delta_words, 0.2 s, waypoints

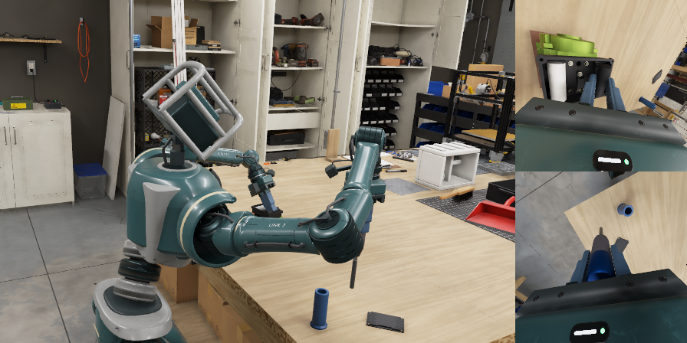R 274 448 1138, 0 100 0, -32 0 95, 35. L 90 664 1790, 43 82 -36, 48 -55 -68, 19. Base. Camera 795, 2 28 96, 100 -6 0

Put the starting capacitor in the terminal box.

R up 1 close 35 L down 1 tipnear 1 tipleft 1 close 6 B500500500
